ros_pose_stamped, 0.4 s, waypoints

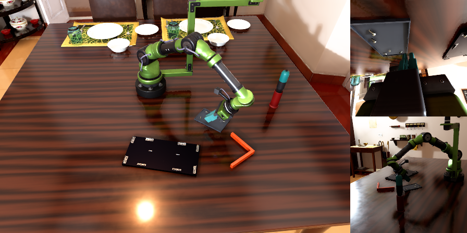R 312 266 52, -31 -56 -77, 87 -49 1, 6. Camera 1111 41 865, -71 6 -70, 9 100 0
pose: {position: {x: 0.3123, y: 0.2661, z: 0.0522}, orientation: {x: 0.813, y: 0.472, z: -0.292, w: 0.174}}
gripper: {position: 0.0062}

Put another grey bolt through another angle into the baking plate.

pose: {position: {x: 0.3745, y: 0.2144, z: 0.0582}, orientation: {x: 0.652, y: 0.676, z: -0.236, w: 0.250}}
gripper: {position: 0.0054}
